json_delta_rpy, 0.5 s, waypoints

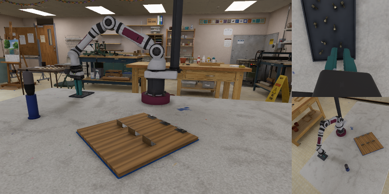R 32 -484 25, -6 1 -100, 20 98 0, 12. Camera 1015 151 295, -95 -20 -26, -21 98 2

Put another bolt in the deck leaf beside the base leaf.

{"arm": {"position": {"x": -0.3, "y": 0.2, "z": -7.6}, "rotation": {"roll": -0.1, "pitch": -0.5, "yaw": 0.0}}}
